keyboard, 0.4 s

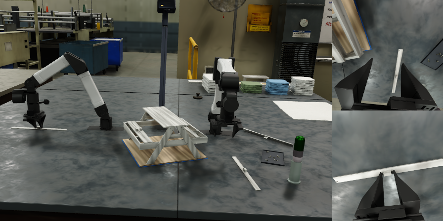R -666 571 1659, 0 100 0, 100 0 -1, 30. L 267 478 1344, 1 100 1, 100 -1 -5, 75. Camera 589, 1 27 96, 100 -3 0

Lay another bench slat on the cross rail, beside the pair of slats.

R> f1 x14
